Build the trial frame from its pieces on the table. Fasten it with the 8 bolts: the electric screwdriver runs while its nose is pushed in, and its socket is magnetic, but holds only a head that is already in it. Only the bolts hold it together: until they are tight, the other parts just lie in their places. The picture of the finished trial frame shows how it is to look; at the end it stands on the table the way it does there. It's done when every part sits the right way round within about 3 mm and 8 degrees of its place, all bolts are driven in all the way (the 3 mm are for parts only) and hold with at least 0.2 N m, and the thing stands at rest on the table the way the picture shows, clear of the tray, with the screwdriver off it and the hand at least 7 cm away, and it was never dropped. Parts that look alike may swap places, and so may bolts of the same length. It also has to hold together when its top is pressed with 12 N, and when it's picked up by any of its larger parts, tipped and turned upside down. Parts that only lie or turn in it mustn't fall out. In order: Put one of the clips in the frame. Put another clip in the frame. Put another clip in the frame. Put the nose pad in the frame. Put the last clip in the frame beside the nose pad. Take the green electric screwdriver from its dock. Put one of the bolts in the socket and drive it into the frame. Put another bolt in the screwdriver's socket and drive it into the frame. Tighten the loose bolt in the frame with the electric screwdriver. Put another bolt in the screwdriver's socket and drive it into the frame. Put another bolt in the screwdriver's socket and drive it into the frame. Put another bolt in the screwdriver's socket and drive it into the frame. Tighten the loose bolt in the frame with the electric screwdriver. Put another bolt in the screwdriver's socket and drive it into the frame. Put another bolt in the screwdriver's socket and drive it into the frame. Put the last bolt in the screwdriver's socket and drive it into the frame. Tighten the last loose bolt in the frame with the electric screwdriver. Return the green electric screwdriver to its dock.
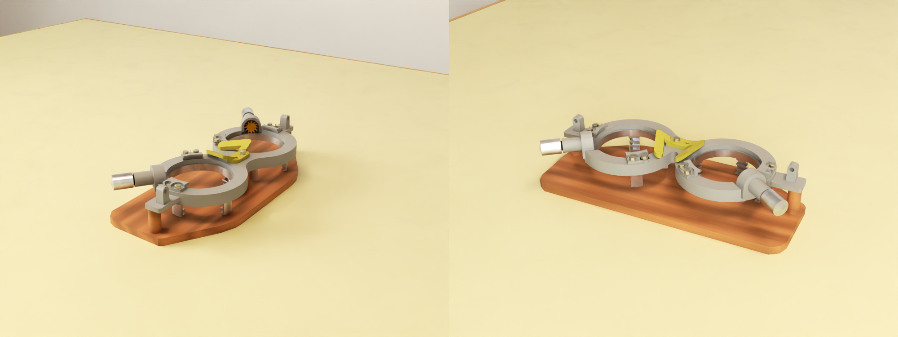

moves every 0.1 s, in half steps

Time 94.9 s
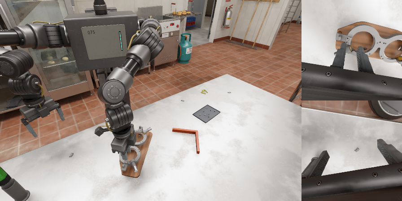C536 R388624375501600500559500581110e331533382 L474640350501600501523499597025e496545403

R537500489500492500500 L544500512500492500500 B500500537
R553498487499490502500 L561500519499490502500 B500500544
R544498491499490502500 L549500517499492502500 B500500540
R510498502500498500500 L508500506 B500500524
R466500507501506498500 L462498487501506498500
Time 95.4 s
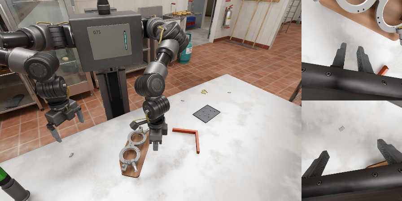C536 R412624369499600500543500590110e355532367 L502640360499600500505500600025e519543415

R441502507501510498500 L436496476501510498500
R451502505501510498500 L446498479501510498500
R478500505 L477502489
L499502497
R504496502
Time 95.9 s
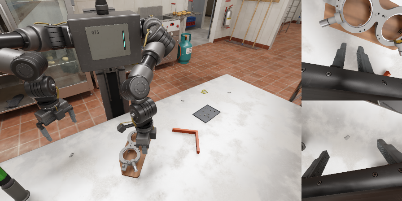C536 R404624371500600501548499588110e346533370 L492640356500600501511499599025e507545413

L500498500
hold
hold
R502500501
hold
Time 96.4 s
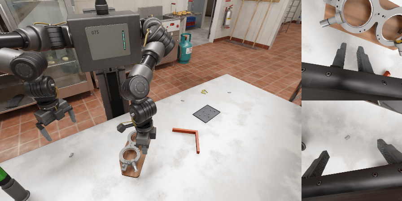C536 R403624371500600501548499587110e346533370 L492640356500600501511499599025e507545413

hold
hold
hold
hold
hold
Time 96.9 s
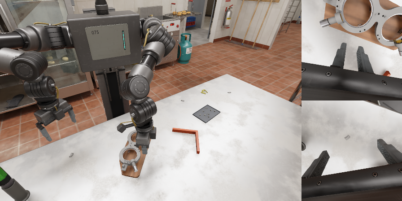C536 R403624371500600501548499587110e346533370 L492640356500600501511499599025e507545413

hold
hold
R500500500500498500460 L499500502
R500502500500492500460 L504498506
R501504498500484500460 L509496513
R504510497500468500460 L518494526e546494506
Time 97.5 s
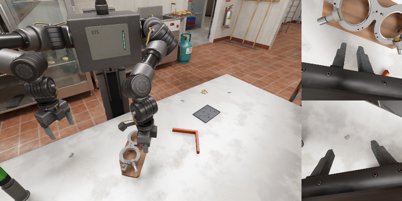C536 R403625370500600501540499592076e347534370 L493639358501600501511499599025e510544413

R506514496500452500460 L529492538
R507520494498436499460 L539488549
R505524494498424499460 L544486561
R505526494498416499468 L546482566
R505526494500412500500 L548484567
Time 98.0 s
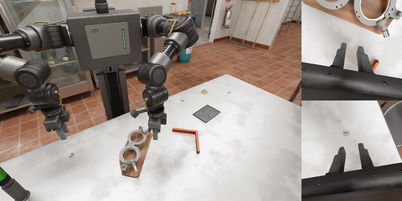C536 R405631369500600500474500597027e349537368 L504635373501600500511500599025e531538419

R506528492500412500500e513510495 L550486568
R507528490498412499500 L549488570
R506526492498412499500 L548484571
R505524494498412499500 L547482573
R503526493500414500500e513508495 L547484573
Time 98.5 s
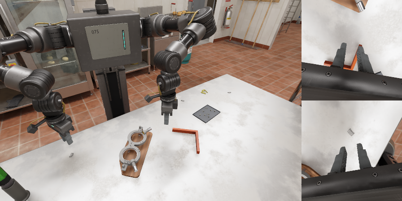C536 R406638366500600500415500553024e352541367 L516632390501600500511500599025e552533431

R506526492500420500500 L549486570e559480552
R508520493498432499500 L548488567
R504516495498446499500 L547488569
R501510498500464500500 L547484569
R500506500500480500500 L546484571
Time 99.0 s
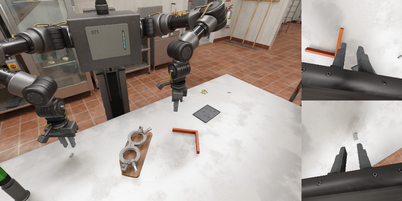C536 R407643365500600500400500496024e355543366 L531627411500600500511500599025e568528446

L547486569
R500500500500498500500 L544488565499500502500e543488567
L536488555
L527490541
L518494526
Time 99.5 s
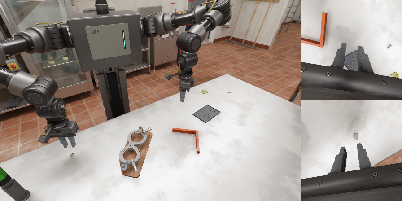C536 R407644365500600500400500494024e355543366 L540624426500600499511501599025e579526463

L510496516
hold
L502500501
hold
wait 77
R500500500500500500507
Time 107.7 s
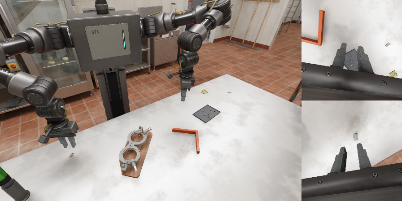C536 R407644365500600500400500494024e355543366 L541624427500600500511500599025e580526465

R500500500499496502500
R498502499500488504500
R496506498502474510500
R496508498503460517500
R494510499507446523500e569492491
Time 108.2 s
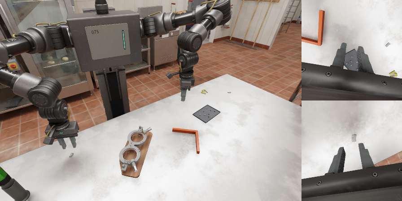C536 R407645364493600501403493476031e361542365 L541624427500600500511500599025e580526465

R494514499511434527500
R492516498516424532500
R492514498520422532500
R492516498527422533500
R492516498531424532500e600512508
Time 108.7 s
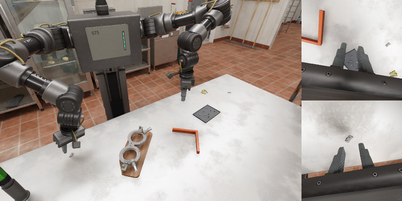C536 R405649364464593502445481418031e385543363 L541624427500600500511500599025e580526465

R492516498533432529500
R494516499533444524500
R496518500526458519500
R498522499518472513500
R498520499510484507500
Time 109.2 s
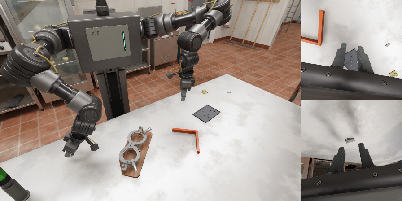C536 R403653364445583503490497401031e404549366 L541624427500600500511500599025e580526465

R497518501
R500514500
R500510500500500500493
hold
R500500500500500500493
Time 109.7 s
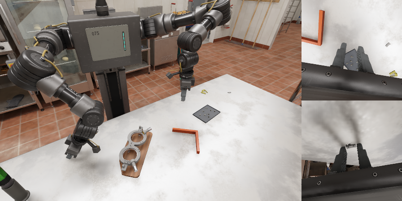C536 R403657364443582503495501400024e406553367 L541624427500600500511500599025e580526465

R498500499498500499493
R498500499498500499493
R499500502500500500500
R499500502500500500493
R500500500500500500504
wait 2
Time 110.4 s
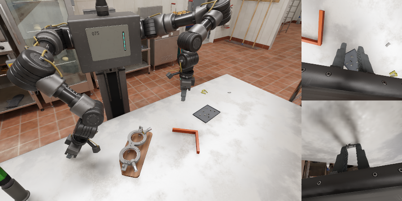C536 R403657363443582503495500400020e405552367 L541624427500600500511500599025e580526465

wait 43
R500496500
R501490503
R503480504503502499500
R508472506509502495500
R521464517517504488500
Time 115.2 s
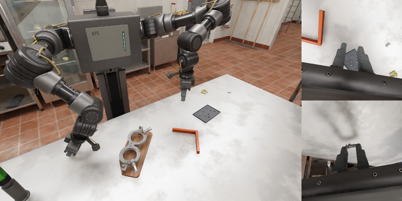C536 R404653364444583506494503400020e404549366 L541624427500600500511500599025e580526465

R535460530527508480500 L498498499
R553456543538512471500 L488496497497500505500
R567454554548516463500 L477492493496500514500
R583452559555518453500 L456490490490500526500
R591450561556518447500 L434484484484500539500
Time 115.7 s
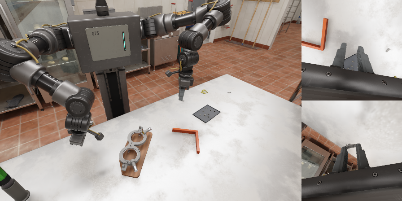C536 R417643375468587537490536407020e392543364 L538623426492600497511504599025e582528469

R590448563555520444500 L413478479478502551500
R590446563554522442500 L397470471474502560500e532550555
R587444563552522441500 L388462469473502567500
R585440563549524439500 L385458468471502570500
R585440558547526438500 L387460468469502570500
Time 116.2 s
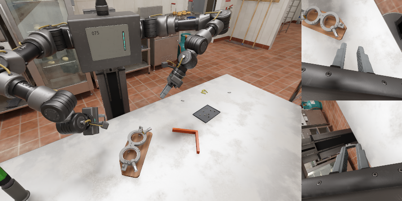C536 R441628392519562576507577436020e372556363 L511616419444580478503529596025e589543481

R584440551543528441500 L392462471471500566500e506582507
R581444545539528445500 L400466473474500561500
R574450540531526453500 L410472475478500551500
R559462530523520465500 L429482482485500537500
R545470521517514477500 L449488487489498523500
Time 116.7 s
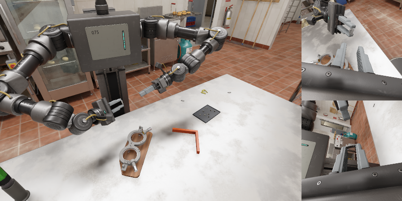C536 R462613404556516581535584459020e360582370 L485607412413535465484546587025e588563477

R531482515510508489500 L467496491494498513500
R518492509503504495500 L483500494497500505500
R507498503501502498500 L493502497
hold
R500500500
